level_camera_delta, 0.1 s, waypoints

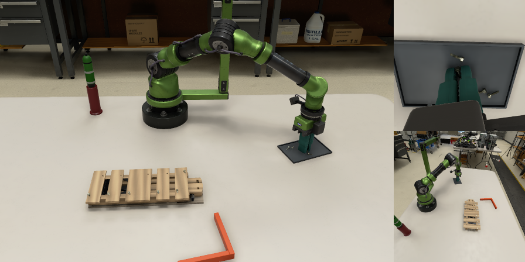R 352 708 961, 0 100 0, -83 0 -56, 6. Camera 723, 0 56 83, 100 0 0

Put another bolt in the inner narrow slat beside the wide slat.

R494499513499500499498
